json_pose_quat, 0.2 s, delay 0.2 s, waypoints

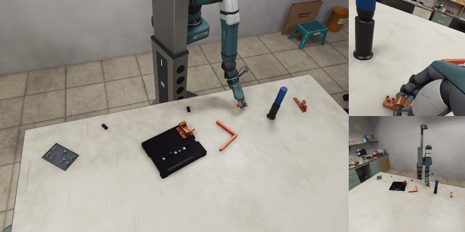R 38 -551 19, 32 -19 -93, -54 -84 -1, 10, tips 15 33 124, 24 57 126, 7 58 126. Base. Camera -812 -1145 1047, 36 54 -76, 84 -55 0
{"arm": {"position": [0.038, -0.551, 0.019], "rotation": [0.049, 0.942, -0.274, 0.185], "gripper": 0.010, "thumb": [0.015, 0.033, 0.124], "index": [0.024, 0.057, 0.126], "middle": [0.007, 0.058, 0.126]}, "base": [0.000, 0.000, 0.000]}

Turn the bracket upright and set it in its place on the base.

{"arm": {"position": [0.038, -0.551, 0.025], "gripper": 0.000, "thumb": [0.016, 0.045, 0.120], "index": [0.023, 0.050, 0.124], "middle": [0.006, 0.052, 0.123]}, "base": [0.001, 0.000, 0.000]}
